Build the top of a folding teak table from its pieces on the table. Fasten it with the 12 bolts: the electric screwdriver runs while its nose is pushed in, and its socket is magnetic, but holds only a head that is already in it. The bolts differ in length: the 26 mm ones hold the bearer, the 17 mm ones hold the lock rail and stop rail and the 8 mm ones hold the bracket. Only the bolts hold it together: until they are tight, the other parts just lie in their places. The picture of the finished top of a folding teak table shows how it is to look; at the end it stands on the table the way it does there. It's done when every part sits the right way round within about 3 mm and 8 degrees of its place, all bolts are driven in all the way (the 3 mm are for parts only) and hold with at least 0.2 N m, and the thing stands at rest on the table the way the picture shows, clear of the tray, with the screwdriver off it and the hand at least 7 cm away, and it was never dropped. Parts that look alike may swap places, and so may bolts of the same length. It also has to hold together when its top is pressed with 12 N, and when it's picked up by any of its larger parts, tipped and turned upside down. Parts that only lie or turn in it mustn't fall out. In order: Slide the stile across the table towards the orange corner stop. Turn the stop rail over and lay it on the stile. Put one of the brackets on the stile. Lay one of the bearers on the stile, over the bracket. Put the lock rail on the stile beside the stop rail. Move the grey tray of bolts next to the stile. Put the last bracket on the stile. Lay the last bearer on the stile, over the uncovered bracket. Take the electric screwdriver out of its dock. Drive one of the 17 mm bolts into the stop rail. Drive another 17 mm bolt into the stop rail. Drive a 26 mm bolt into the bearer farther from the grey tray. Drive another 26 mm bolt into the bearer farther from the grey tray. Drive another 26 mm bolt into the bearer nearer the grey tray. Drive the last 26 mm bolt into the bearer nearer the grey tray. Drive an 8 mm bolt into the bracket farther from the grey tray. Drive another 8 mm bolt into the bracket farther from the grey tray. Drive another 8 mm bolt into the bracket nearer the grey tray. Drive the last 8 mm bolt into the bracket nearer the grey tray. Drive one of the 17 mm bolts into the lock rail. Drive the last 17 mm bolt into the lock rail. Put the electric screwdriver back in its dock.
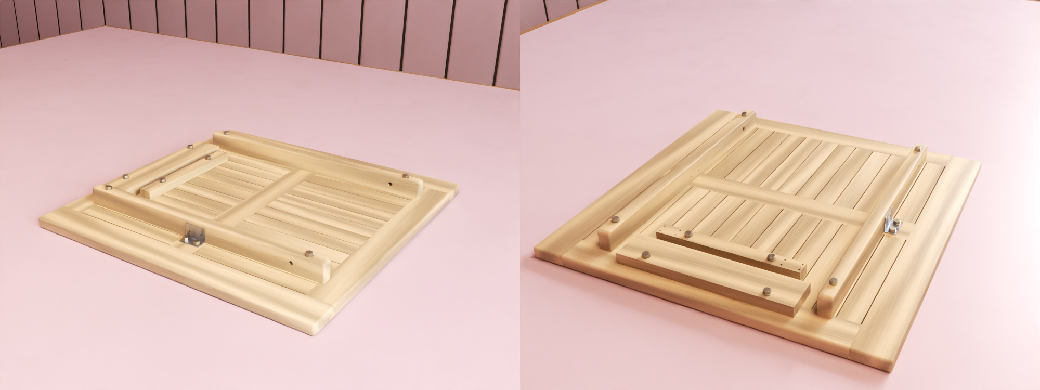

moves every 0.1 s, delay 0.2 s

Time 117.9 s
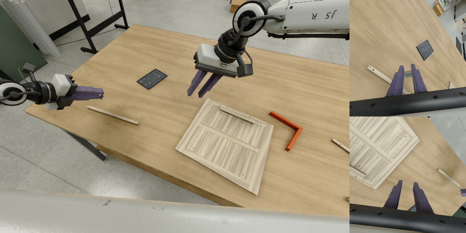C554 R519594340466594510406467497032e598511287 L427610355543564564567430526021e367535251 E504555

R486489492492522509500 L542494486491489478500
R485488492491522510500 L541493487491489478500
R485488492490521510500 L542493486490489478500
R485489493490521510500 L542494485490490478500
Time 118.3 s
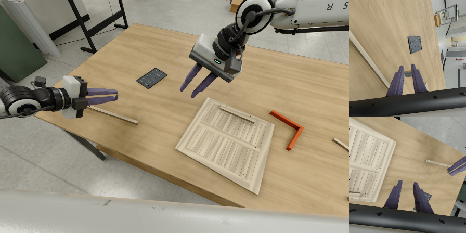C555 R513588336458590513416456532032e599506284 L445606349551557565535417544021e368536252 E504555

R484489493490521510500 L544494485489490478500
R484491493490520509500 L545493485489491477500
R485498495492514507500 L541493487489492478500
R487504498495508504500 L537493489490493480500
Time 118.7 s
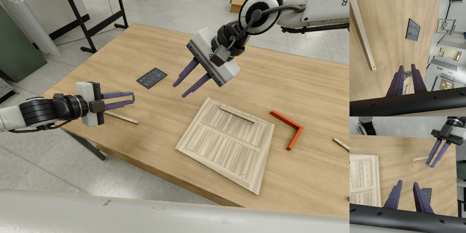C555 R506583332449585515439452563032e600503282 L464603343558549565500420560021e369545254 E504555

R489509501497504502500e490499506 L535493489489493481500
R488513503 L537492489488493479500
R489515503 L534493490489494481500
R492512502 L523495493493496487500
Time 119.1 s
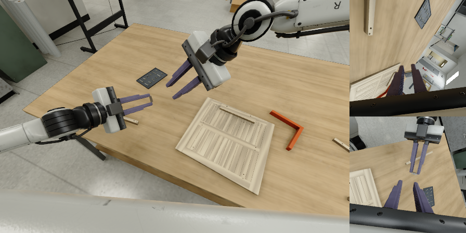C555 R500584331445582516453454575032e597502284 L481600338564540565470435570021e375564253 E504555

R496506501 L512497496496498492500
hold
L501500500
hold
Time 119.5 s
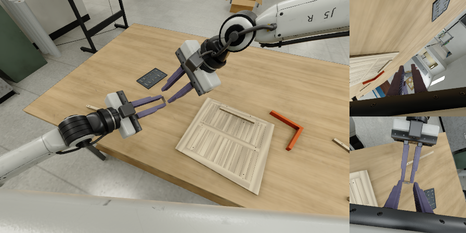C555 R496589332445582515453454575032e593504287 L492598334568534565453452574021e383580248 E504555

hold
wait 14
R499503500
R496509501500501500500
R494513501
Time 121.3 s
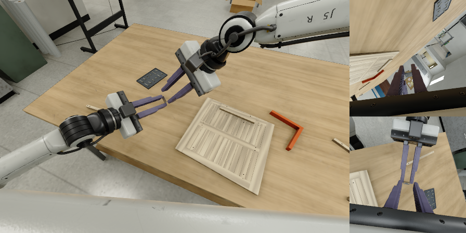C554 R496589332445582515453454575032e593504286 L492598334568534565453453574021e383580248 E504555

R494513500
R496509500
R498504500
hold
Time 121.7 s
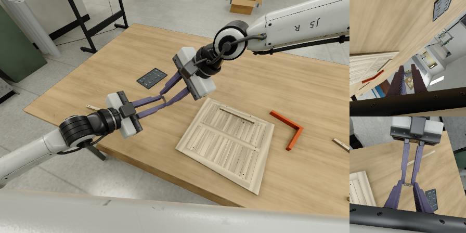C555 R494594332445582516453454576032e590505288 L492598334568534565453453574021e383581248 E504555

R500500500501500500500
R500500500501500500468
hold
hold
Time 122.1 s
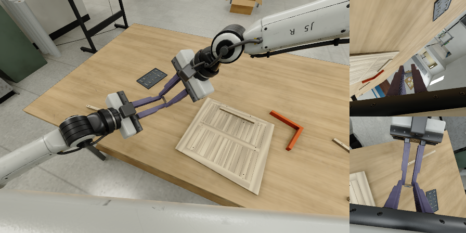C555 R494595332445582516453454575032e589505289 L492598334568534565453453574021e383581248 E504555

hold
L499500501500499500500
hold
hold
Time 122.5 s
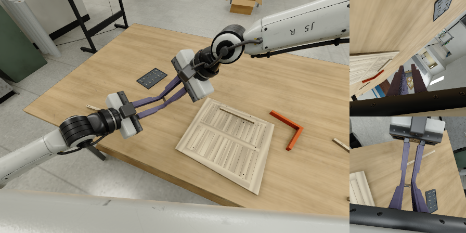C554 R494595332445582517453453575020e589505289 L493598334569534564453453575021e383580248 E504555

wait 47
L500499501500500500515
L499499501500500500514e502503498
hold
L499500501500499500500
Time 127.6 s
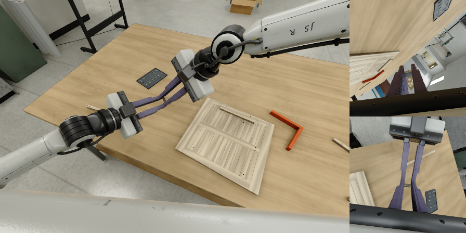C554 R494595332445582517453453575020e589505289 L493598334568534565453453575021e384581248 E504555

L499500501
hold
hold
hold
hold
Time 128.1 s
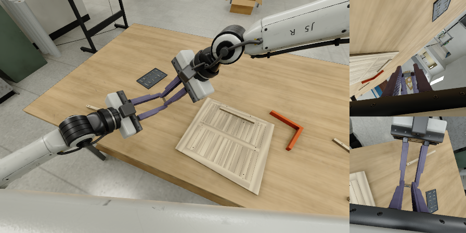C554 R494595332445582517453453575020e589505289 L492597335568534565453452574035e384582247 E504555

L499500499
L496499497e499500494
L491495492e496499486
L485492486500500500540e491494478
R501500500500499500500 L477493487498501504540e485485482
R502501500501498499500 L472496492497502509540e481476493
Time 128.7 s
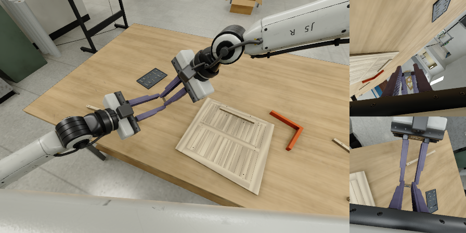C555 R494595332445582517453453575020e589505289 L490597333568534565453453574035e383582244 E504555

R507504500504492495500 L468503501495503516540e481469508
R512508498508485491500 L464508510492505522540
R516511498509481490500 L461509514490506524535
R518513498510478489500 L459508514490507524500
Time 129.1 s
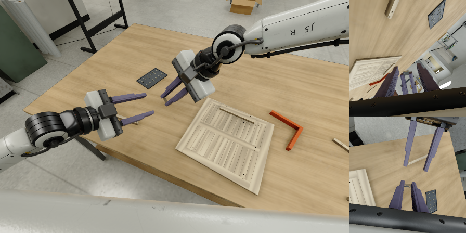C554 R495595332447583516448453571020e590505289 L478596329564546561461450578065e376572241 E504555

R519512499510476488500 L459508513489508524500
R519511500509476488500 L459508513488509524500
R519511500508476489500 L459508512488509523500
R519511498507476489500 L459507511487510523500
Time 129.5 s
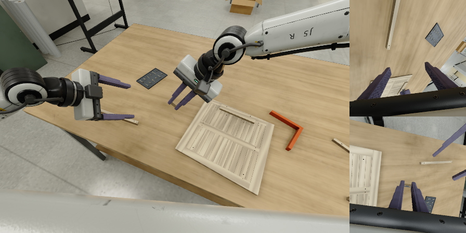C554 R503601332456589513421455542020e591508289 L461599335548575546488454588100e374561253 E504555

R519511498507475489500 L458505511486510522500e517492537
R519512499506474489500 L457505512486510522500
R519512499505474490500 L460505512486510520500
R518511499505474490500 L464505512487510518500
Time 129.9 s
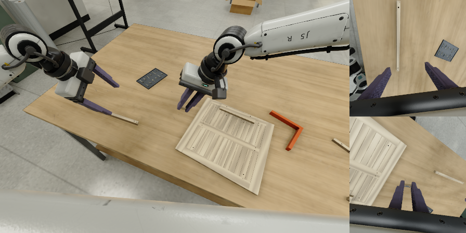C554 R511605331468594510406467505020e592510290 L443602340525594523516472595100e380559268 E504555

R518511499504474490500 L473504509490507514500
R519512498503474490500 L485503505495504508500e508492512
R519512497502474491500 L493502502
R519511497501474491500 L497501501500500502500
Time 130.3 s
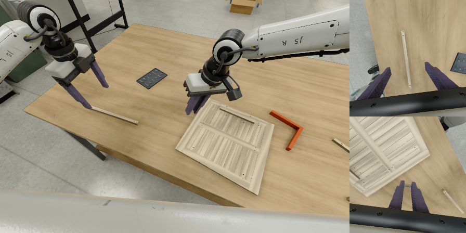C555 R519610331480598506408483465020e591513291 L427604344503600502533497594100e388556281 E504555

R519510498501473491500
R520511498500473491500e495502502
R517513498499477493500
R513515499499483494500
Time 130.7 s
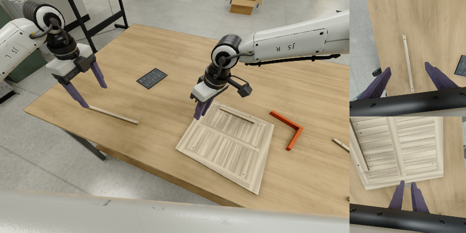C554 R527615330492600502428496431020e591516292 L426604345499600500535500594100e389554282 E504555

R508518500499490497500
R503519500500496499500
R501516499 L500500500
R500512499
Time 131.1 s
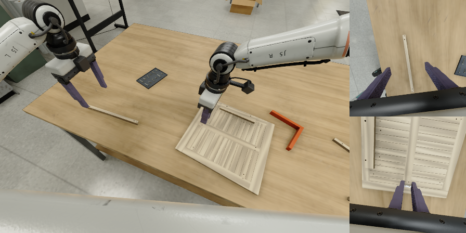C554 R533621330500600500448500414020e589518293 L426604345499600501535500594100e389554282 E504555

R500507500
hold
hold
hold
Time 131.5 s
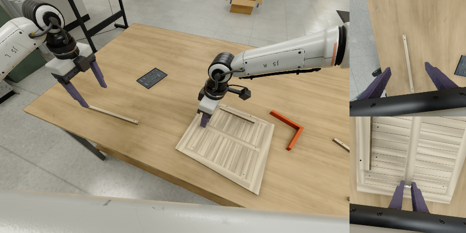C554 R533627330500600500449500414020e588521294 L426604345499600501535500594100e389554282 E504555

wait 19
R499501501
R499502501
R499503501
R500504501
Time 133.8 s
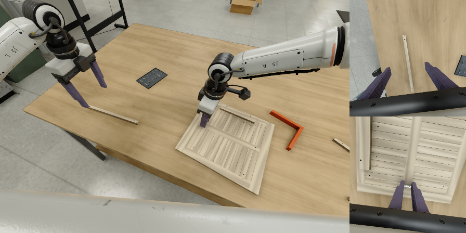C554 R533627330500600500449500414020e588521294 L426604345499600501535500594100e389554282 E504555

R500503501
R500502501
hold
R500501500
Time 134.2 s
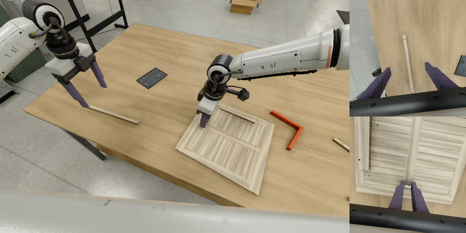C554 R533628330500600500449500414020e588522294 L426604345499600501535500594100e389554282 E504555

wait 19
R500501500500500500514
R500500500500500500510
hold
hold
R499500501
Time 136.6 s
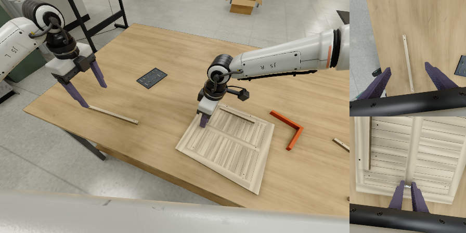C554 R533628330500600500449500414030e588522294 L426604345499600501535500594100e389554282 E504555

hold
R500499500
R500491499
R499480499
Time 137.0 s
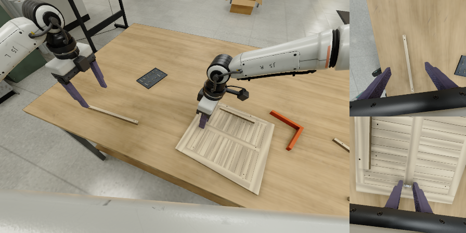C555 R533628330500600500449500414030e587522294 L426604345499600501535500594100e389554282 E504555

R499483500
R500493500
hold
hold
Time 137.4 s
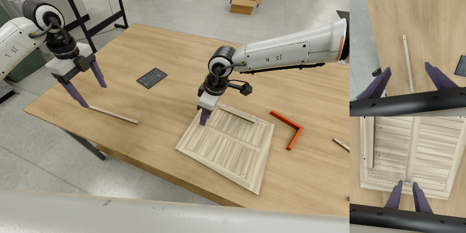C554 R532622330500600500449500414030e589519293 L426604345499600501535500594100e389554283 E504555

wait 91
L503508499498500495460
L509525496495500485460
L513537495493500479460
L514539495492500479500
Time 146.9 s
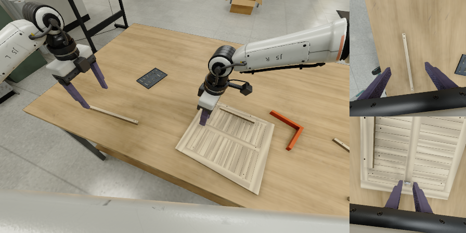C554 R532622330500600500449500414030e588519293 L427606345505600498535500594100e389555282 E504555

L513534496495500484460
L509526497498500492460
L505516499500500498469
L503507500
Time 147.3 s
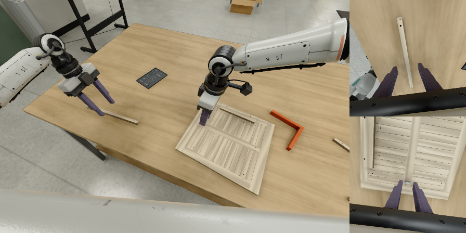C555 R532622330500600500449500414030e589519293 L432622342531594489535499594060e390562279 E504555

hold
hold
hold
hold
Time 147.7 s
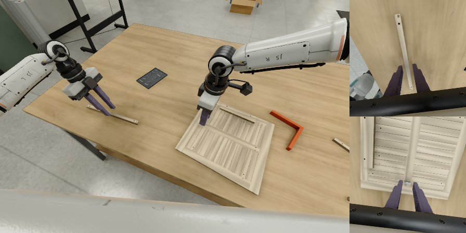C554 R532622330500600500449500414030e589519293 L433625342532594489535499594029e390564279 E504555

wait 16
L501504499
L504510498
L505513498
L505513498
L503510498
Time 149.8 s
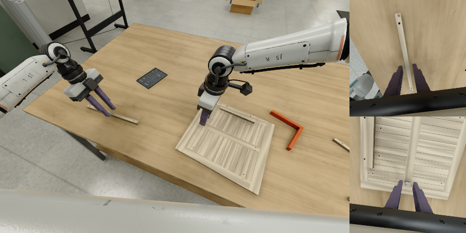C554 R532622330500600500449500414030e589519293 L434627342532594489535499594029e390565278 E504555

L501505499
L500501500
hold
L500500500500500500471
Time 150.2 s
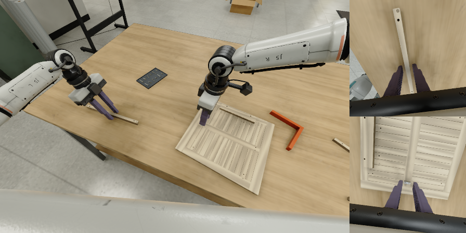C554 R532622330500600500449500414030e589519293 L435631341532594489535499594029e391566278 E504555

hold
hold
hold
hold
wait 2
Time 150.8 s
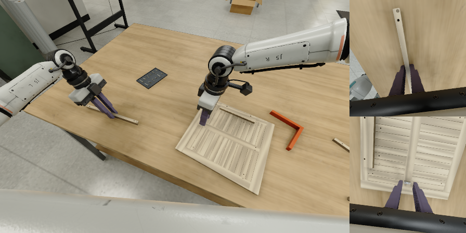C554 R532622330500600500449500414030e589519293 L435631341532594489535499594011e391566278 E504555

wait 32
R499497500 L500496500
R496490501499501502500 L501487499
R491483501496502506500 L501476498
R486478501491505513500 L502465498500501498500
R482477500488507518500 L508462496503504494500
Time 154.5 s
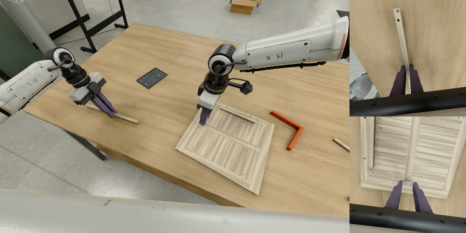C555 R532620330499600500448499415030e589519293 L436628341532594489535499594011e390566278 E504555

R482478499486508520500 L519468492506508488500
R481478498484507521500 L528476487509511483500
R481476499483507522500 L533478485511512480500
R482475500482507521500 L535479484513512479500
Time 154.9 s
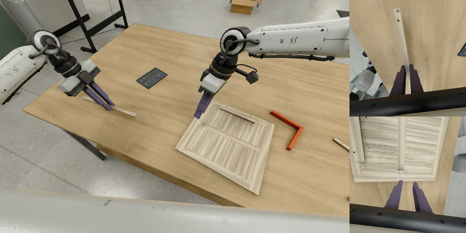C554 R525611330475595485444472422030e595523291 L440614339539592492540491591011e387562276 E504555

R483475500482507520500 L535478483515511479500
R482474500482506520500 L534477483516511479500
R482474500481506520500 L533478484517510479500
R483474501480505519500 L532479484518509480500
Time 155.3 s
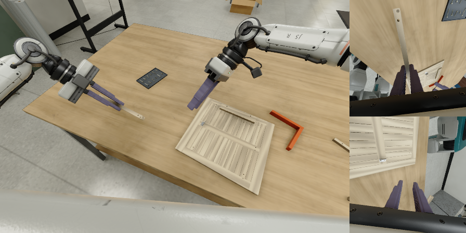C555 R517600330444576466451437440030e596533292 L455604332564577500548460578011e381564266 E504555

R484474502480504519500 L531479483519507481500
R484473502480503519500 L530479483519506481500
R485474501480503519500 L530477483520505482500
R484476500481502517500 L531475483521504482500e508522476
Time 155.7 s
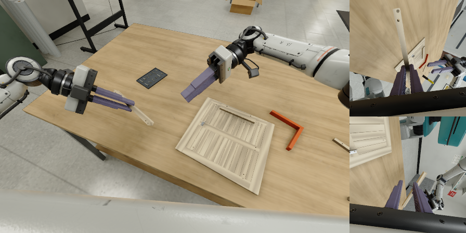C555 R509588330423544453470411466030e590544293 L469595325584554508541428557011e377568255 E504555

R484478499483501515500 L531475482521503482500
R483483496487500511500 L530476482521502483500
R482492492493500506500 L529477483521500484500
R481497489 L525480486519499486500
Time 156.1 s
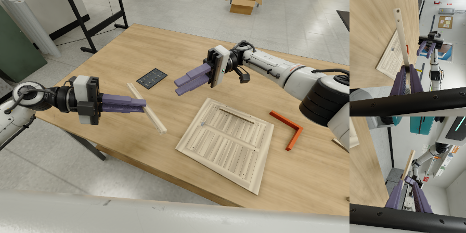C555 R503579331415512448491401491030e578553295 L481586318594530515524408532011e380577244 E504555

R483500490 L517486491513499490500
R487501493 L509492496507500495500
R493500497 L503496499503500498500
R497500499
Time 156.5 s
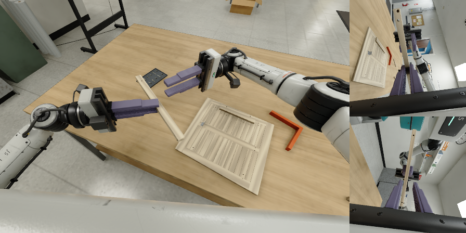C554 R495576326415501447499400500030e579556294 L493577312598502520501400502011e388589236 E504555

hold
hold
hold
hold
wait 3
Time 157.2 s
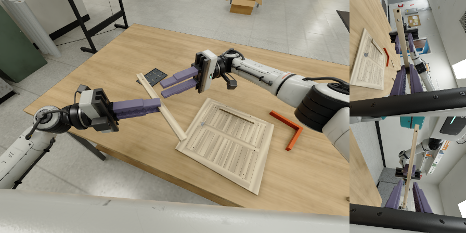C554 R493576326415501448499400500030e579556294 L493576311598499520499400499011e389590235 E504555

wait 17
R497500497
R492500493
R489500491e507499499
R489500491
R490499492500501500500
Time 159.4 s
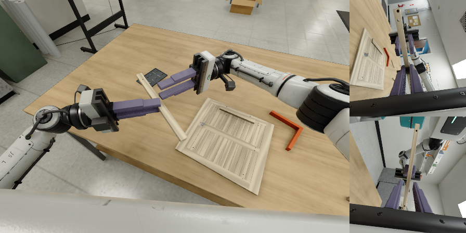C554 R490576324415501448499400500030e580557293 L493575311598499520499400499011e389590235 E504555

R490498493
R494499496
R498500499
hold
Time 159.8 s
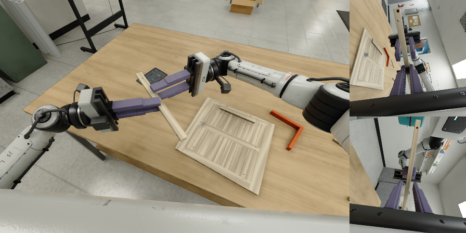C554 R486575320415501448499400500030e583556293 L493575311598499520499400499011e389590236 E504555

R500500500500500500470
hold
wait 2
R500500500
hold
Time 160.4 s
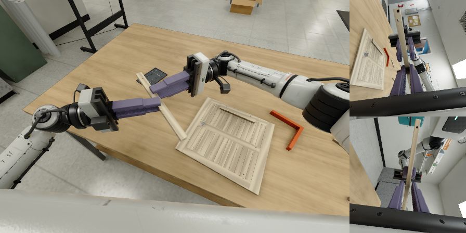C554 R486575320414501448499400500012e583556293 L493575311598499520499400499011e389590236 E504555

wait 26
L500500500500500500515
L500500500500500500514
hold
hold
hold
hold
